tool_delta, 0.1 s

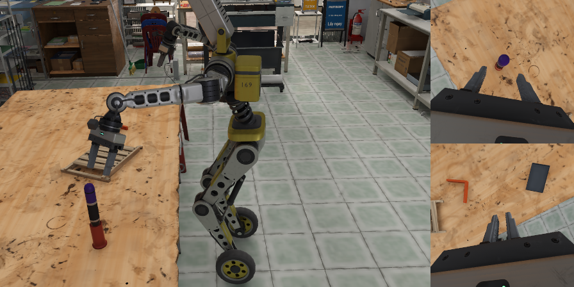R -307 616 2067, -42 91 9, 21 0 98, 16. L -370 632 1041, -30 87 -39, -80 0 60, 66. Base. Camera 1664, -1 47 88, 100 2 0

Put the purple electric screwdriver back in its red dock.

done
